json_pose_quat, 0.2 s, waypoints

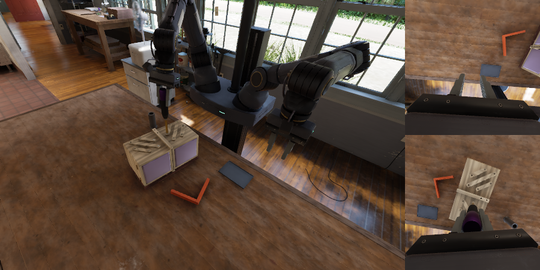R 501 -21 340, 18 4 -98, 25 -97 1, 29. L 452 440 343, 0 0 -100, 0 -100 0, 36. Base. Camera 899 502 725, -59 -47 -65, -65 76 5
{"right": {"position": [0.501, -0.021, 0.340], "rotation": [0.009, -0.987, -0.127, -0.094], "gripper": 0.029}, "left": {"position": [0.452, 0.440, 0.343], "rotation": [0.000, 1.000, 0.002, 0.002], "gripper": 0.036}, "base": [0.000, 0.000, 0.000]}

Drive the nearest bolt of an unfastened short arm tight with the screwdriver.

{"right": {"position": [0.500, -0.020, 0.335], "rotation": [0.013, -0.988, -0.121, -0.091], "gripper": 0.019}, "left": {"position": [0.452, 0.439, 0.343]}}
